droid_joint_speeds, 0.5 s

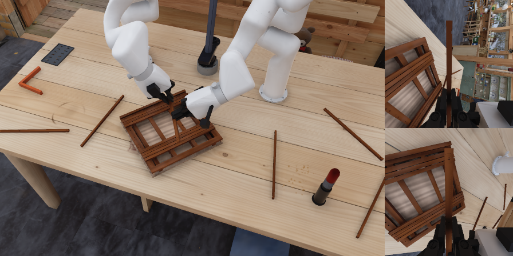R joints 42 1 -14 122 32 62 -18, 419 -29 211, -22 40 -89, -44 77 46, 11. L joints 21 -6 7 143 119 32 -48, 474 38 200, 45 -77 -46, 22 -40 89, 7. Camera 1209 348 1122, -59 -21 -78, -32 95 -1

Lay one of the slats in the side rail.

[0.00, 0.00, 0.00, 0.00, 0.00, 0.00, 0.00, 1.00, 0.00, 0.00, 0.00, 0.00, 0.00, 0.00, 0.00, 0.73]
